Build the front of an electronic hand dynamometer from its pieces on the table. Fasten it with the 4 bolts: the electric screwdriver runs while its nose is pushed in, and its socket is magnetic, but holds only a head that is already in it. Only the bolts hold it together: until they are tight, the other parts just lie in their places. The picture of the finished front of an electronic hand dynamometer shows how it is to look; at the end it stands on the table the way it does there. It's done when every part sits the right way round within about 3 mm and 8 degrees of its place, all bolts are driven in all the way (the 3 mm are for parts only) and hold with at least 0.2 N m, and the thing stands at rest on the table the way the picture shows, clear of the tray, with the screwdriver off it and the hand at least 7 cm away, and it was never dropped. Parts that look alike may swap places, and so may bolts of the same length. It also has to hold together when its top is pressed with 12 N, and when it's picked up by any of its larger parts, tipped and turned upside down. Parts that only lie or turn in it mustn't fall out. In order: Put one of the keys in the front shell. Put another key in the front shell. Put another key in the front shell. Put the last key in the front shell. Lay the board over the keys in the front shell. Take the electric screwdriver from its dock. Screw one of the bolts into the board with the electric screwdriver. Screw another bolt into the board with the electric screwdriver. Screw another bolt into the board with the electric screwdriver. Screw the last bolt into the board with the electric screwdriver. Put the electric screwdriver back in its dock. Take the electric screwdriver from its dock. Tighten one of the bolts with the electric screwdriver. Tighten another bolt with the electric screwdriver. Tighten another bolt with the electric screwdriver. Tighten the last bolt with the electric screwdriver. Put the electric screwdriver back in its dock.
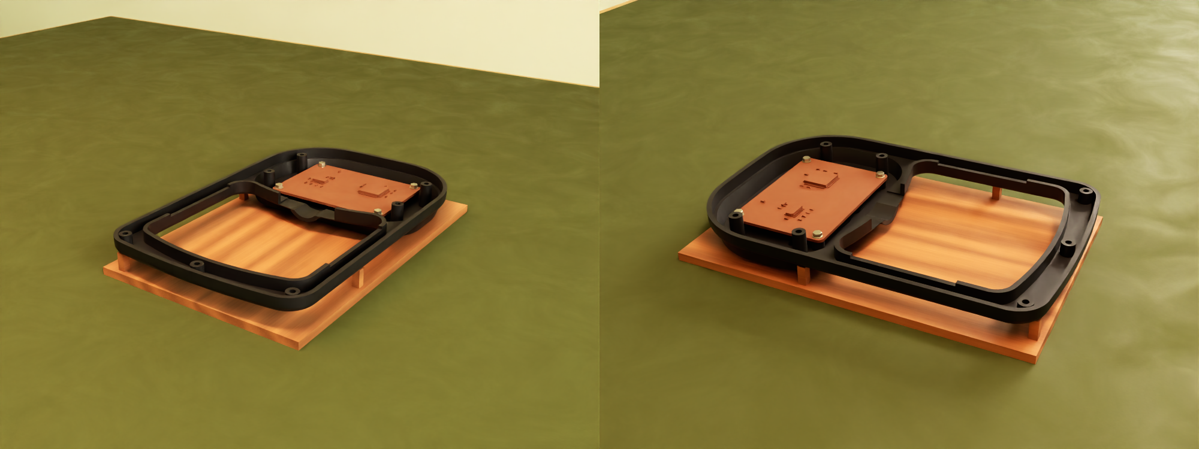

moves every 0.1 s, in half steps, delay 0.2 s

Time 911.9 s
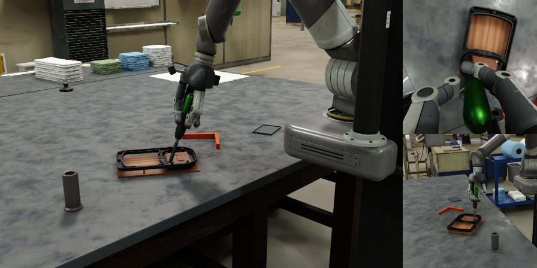C517 R487597594469595493467496594021t500482676i530493672m500527678r470491672e539475524

R507492505
R502484508500500500500
R496478511503500493500
R493474516503500487500
R491476524506500482500
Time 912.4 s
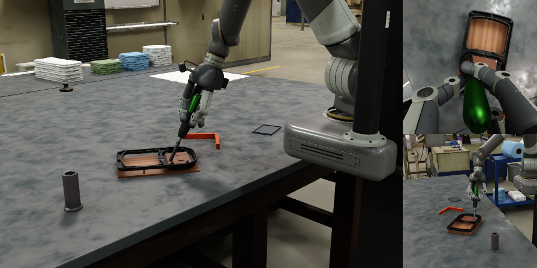C517 R490596596462592490467497594021t500482676i530493672m500527678r470491672e543472530

R490480531507500478500
R488482537509498474500
R485484544510500471500e443546490
R484490540509500474500i500501500
R487496534507500478500
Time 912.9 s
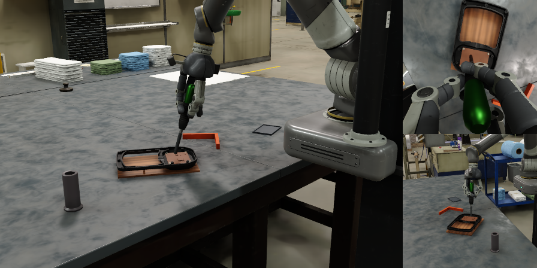C517 R488590603480598496466497594021t500482676i530493672m500526678r470491672e535477526

R489498527506500482500
R492500520505500487500
R494504511504500491500
R497506507i500502501
hold
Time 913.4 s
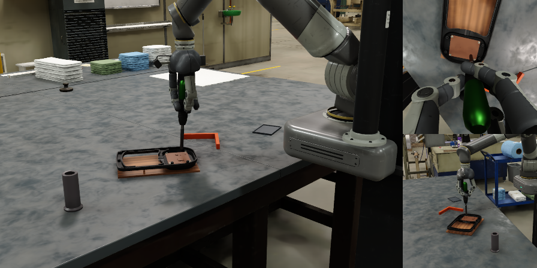C517 R485590612500600502466498594021t500482676i530493672m500526678r470491672e523488527

R500500500
hold
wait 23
Ri500502502
hold
hold
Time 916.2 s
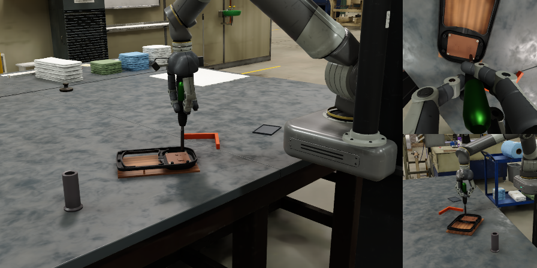C517 R484591613502600503466498594021t500482676i530493672m500526678r470491672e522489527

Ri500502501
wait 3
R502498502
R503500505
R504500507502500498500
R506500507
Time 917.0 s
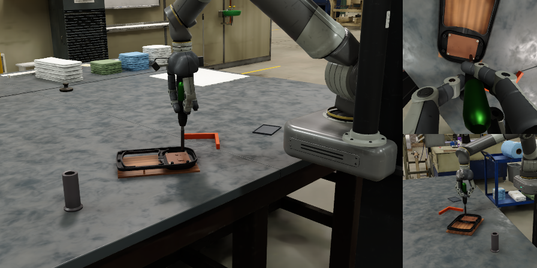C517 R484591613502600503466498594021t500482676i530493672m500526678r470491672e522489527

R506500507502500498500
R506500507
R503502505502500498500
R501502504
R500504502
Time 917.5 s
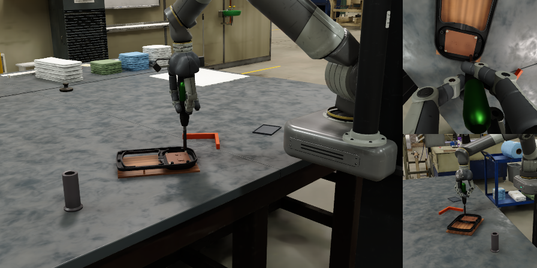C517 R486591615504600504466498594021t500482676i530493672m500526678r470491672e521490528

R500506502
R500506500
R500506500
R502508500
R502510500
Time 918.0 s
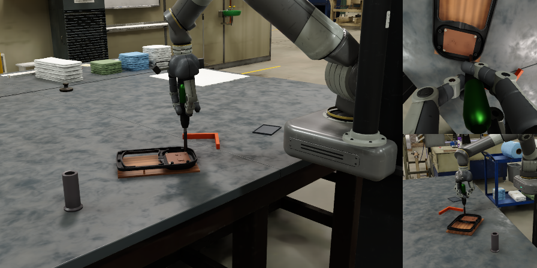C517 R486593616505600504466497594021t500482676i530493672m500526678r470491672e520491528

R502508500
hold
R500506500
R498506498
hold
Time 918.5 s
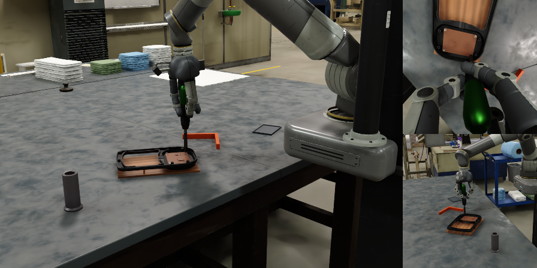C517 R486594616504600505466497594021t500482676i530493672m500526678r470491672e520491528

R500508500
hold
R502508502
R500508500
Re491510498
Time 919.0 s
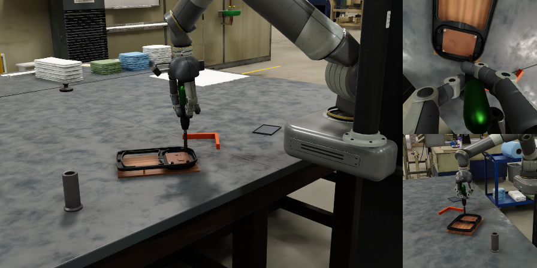C517 R486595616504600505466497594021t500482676i530493672m500526678r470491672e520492528

R498508500
hold
R500508498
hold
hold
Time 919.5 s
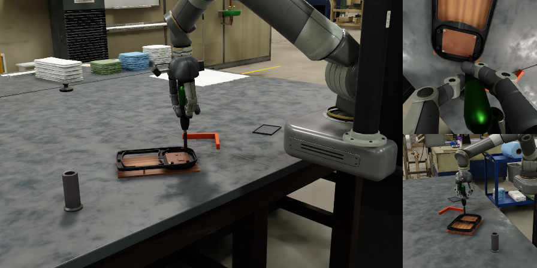C517 R486595616504600505466497594021t500482676i530493672m500526678r470491672e519493528

R502506500
Ri500504502
Ri500502501
hold
hold
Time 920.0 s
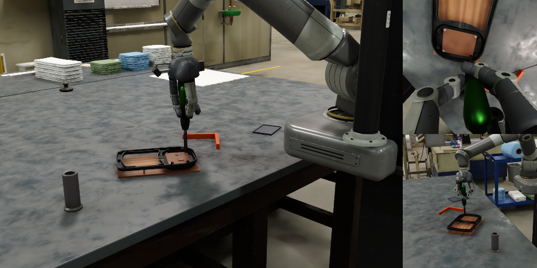C517 R486595616504600505466497594021t500482676i530493672m500526678r470491672e519493528

hold
hold
hold
hold
hold
hold
hold
hold
hold
hold
hold
hold
hold
hold
hold
hold
hold
hold
hold
hold
hold
Ri500503502
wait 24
R500504500
R500502500
R504502501497500505500
R511502504496500509500
R520502508495500513500i500502501
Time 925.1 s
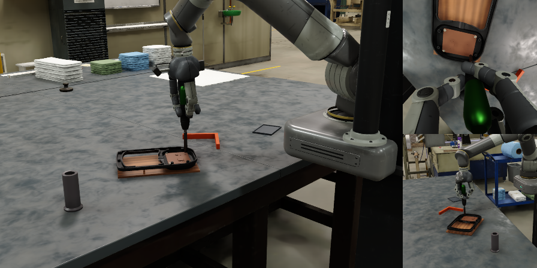C517 R486595616504600505466497594021t500482676i530493672m500526678r470491672e519492528

R525504511493498516500
R529506512493498522500
R536508513491500526500
R537510512489500527500
R536512513489500525500
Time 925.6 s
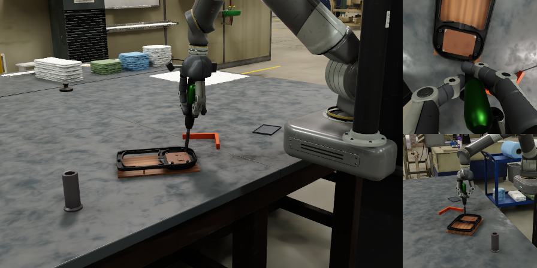C517 R492595618488599499466497594021t500482676i530493672m500526678r470491672e525485533

R531512510493500522500
R524508507494500518500
R515504503495500513500
R509496504498500509500
R506486501499500504500
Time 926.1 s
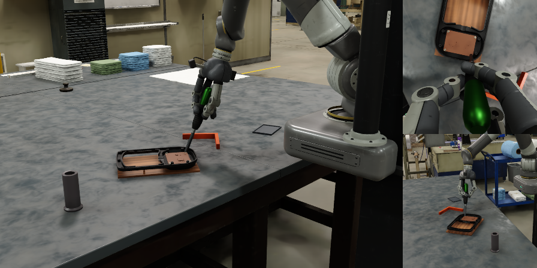C517 R499597621467594491466497594021t500482676i530493672m500526678r470491672e535476546

R502476498e508494492
R494464493
R487454486500498498500
R482442481501496496500
R474436473501496496500
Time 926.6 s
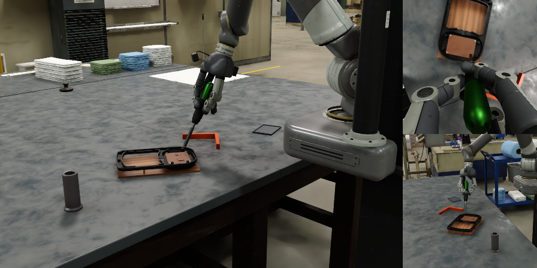C517 R499591620465593490466497594021t500482676i530493672m500526678r470491672e539474546

R463434463501496496500
R455438454503494493500e519490457
R447452446503492493500
R441466437503490493500
R436476432504490491500e490512455
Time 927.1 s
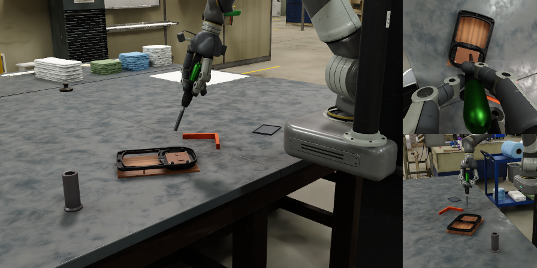C517 R490575610470595491462497592021t500482676i530493672m500526678r470491672e547469536

R433484427504490491500
R432490421504490491500
R432492421504490491500e476524456
R430494423504488491500
R428496424505488493500
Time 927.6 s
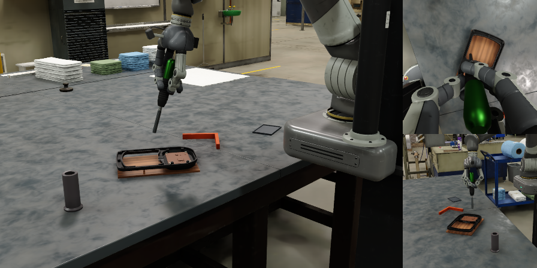C517 R472570590480598493453497588021t500482676i530493672m500526678r470491672e545471523

R431494427505490493500e470532466
R433490427505490493500
R432494421505490493500i500503502
R434496420505490493500
R434494422507490492500e464542475
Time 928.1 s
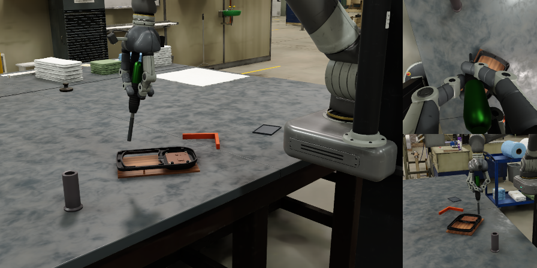C517 R452568569489599496444497583021t500482676i530493672m500526678r470491672e536480513

R432492423507488492500
R434492420505488493500
R437492426505490495500i500502501
R437496428505492495500e458552495
R440502429505492495500
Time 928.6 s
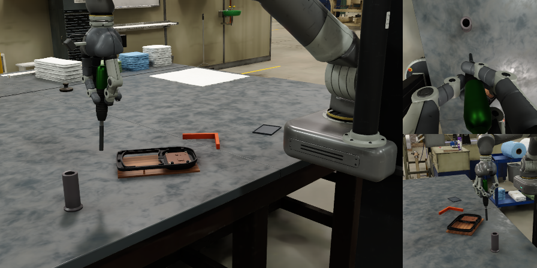C517 R434567547497600501436497576021t500482676i530493672m500526678r470491672e526492507

R450506439503492495500
R463504453503494497500
R475506469502496500500
R485510479500496500500
R492504493
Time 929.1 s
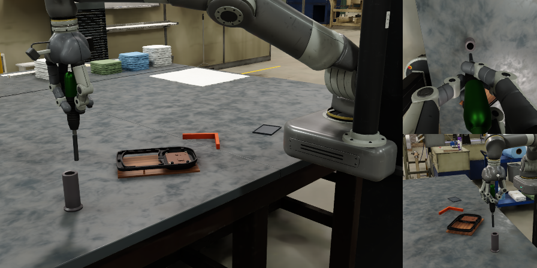C517 R420568531502600506430497572020t500482676i530493672m500526678r470491672e515506508

hold
hold
hold
hold
hold
hold
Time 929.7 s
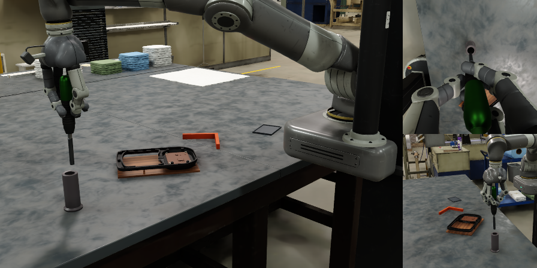C517 R418570529502600506430497571020t500482676i530493672m500526678r470491672e513508509

hold
hold
hold
hold
hold
hold
hold
hold
hold
hold
hold
hold
hold
Ri500503502
hold
hold
hold
hold
hold
Ri500502501
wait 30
R500498498
R497500497502500500500
R495504497
R495508495502500500500
R495514495502500500500
R494518493502500500500
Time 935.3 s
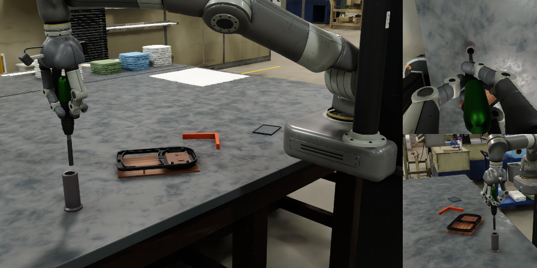C517 R417570528503600507430497571020t500482676i530493672m500526678r470491672e512510509

R495524495
R498528498
R500532498500500500500
R500536498
R500540500
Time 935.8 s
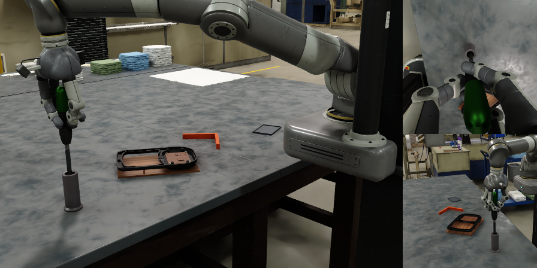C517 R416577527503600509430496571020t500482676i530493672m500526678r470491672e511513509

R500542500e499518484
R500538500
R502536502
R502532500
R502528500
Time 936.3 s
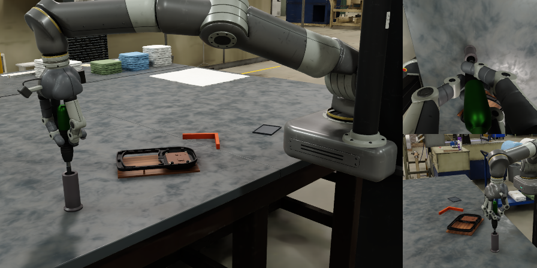C517 R416588527504600509430496571020t500482676i530493672m500526678r470491672e510518505

R500522498
R502514500
R502506502
R500502502
R500504500t500508497i500501501m500485496
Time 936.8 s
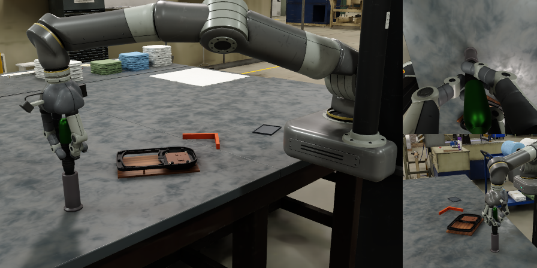C517 R416596527504600509430496571020t500482676i530493672m500526678r470491672e510520504

Rt500501500i500501500m500499500
Rt500498500i500502500m500501500r500502500
Rt500497499i500503500m500502499r500503500
Rt500496499i500504500m500503499r500505500
Rt500492499i500510501m500506499r500515502
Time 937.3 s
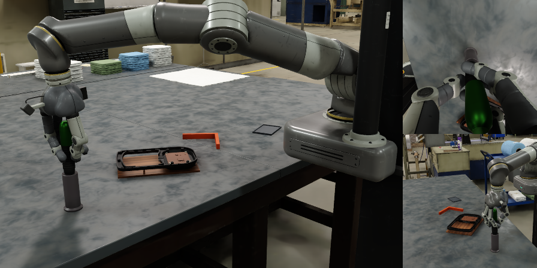C517 R416597527504600509430496571024t500481677i530494672m500528679r470491672e510520504

Rt500485500i500530504m500516499r500527504
Rt500486500i500535505m500516500r500532505
Rt500490500i500530504m500509500r500525504
Ri500520502m500501500r500518502
Ri500508501m500495500r500510501
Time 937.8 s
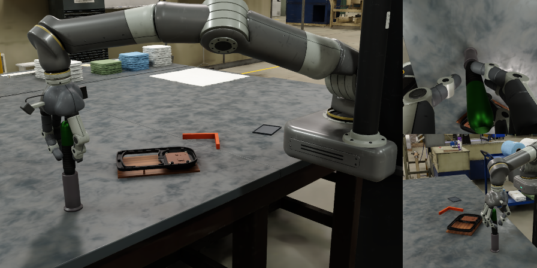C517 R416597527503600509430496571050t500469676i530517675m500542678r470515676e510520504

Ri500502501m500493500
Rm500492500
Rm500492500
hold
Rm500497500
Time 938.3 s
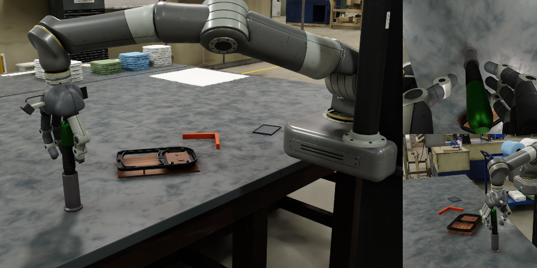C517 R416597527503600509430496571051t500464676i530534678m500539678r470533678e510520504

hold
R500498502t500494500i500506500m500506500r500507500
R502492502t500493500i500507500m500507500r500508500
R502484502
R505478503
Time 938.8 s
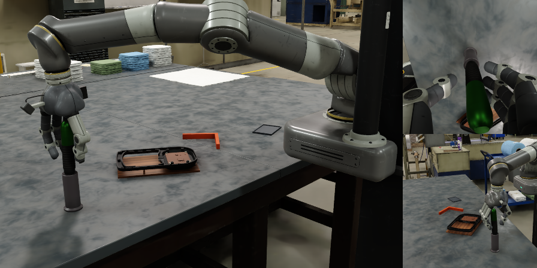C517 R416597527503600509430496571050t500462676i530536678m500536678r470536678e510520504

R508472507
R510462510
R516454515
R521452520
R523450522
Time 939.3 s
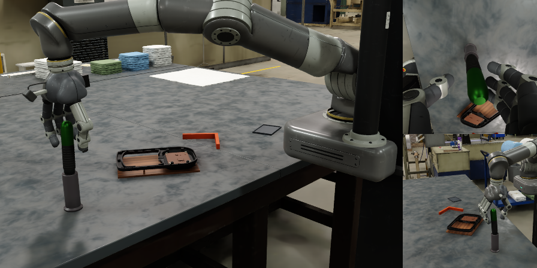C517 R418589529503600509429496571059t500458676i530540678m500540678r470541678e512515504

R529448529e518468498
R531450530
R528456527
R521462522
R516472515
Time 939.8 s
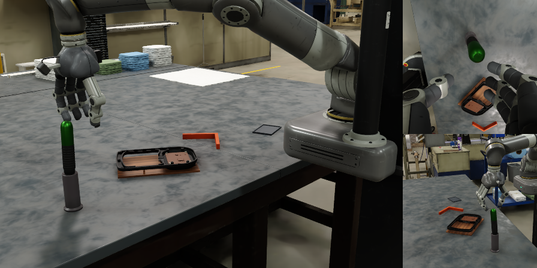C517 R425575536503600508429496571059t500458676i530540678m500540678r470541678e517505504

R510482510
R505492505
R502498502
hold
hold
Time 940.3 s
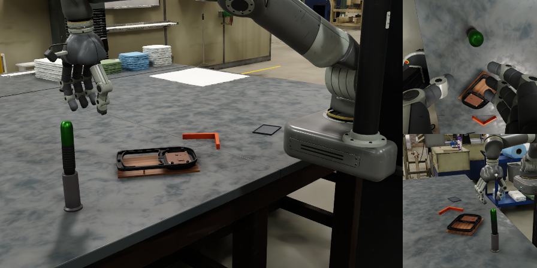C517 R429569539503600509430496571059t500458676i530540678m500540678r470541678e520500505

hold
hold
hold
hold
hold
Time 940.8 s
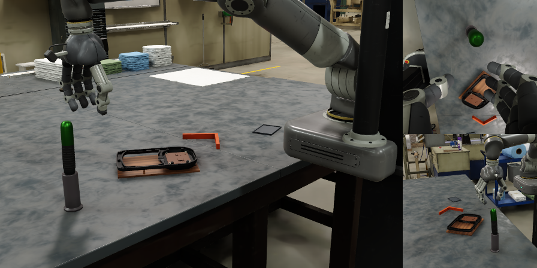C517 R429569539503600509430496571059t500458676i530540678m500540678r470541678e520500505

hold
hold
hold
hold
hold
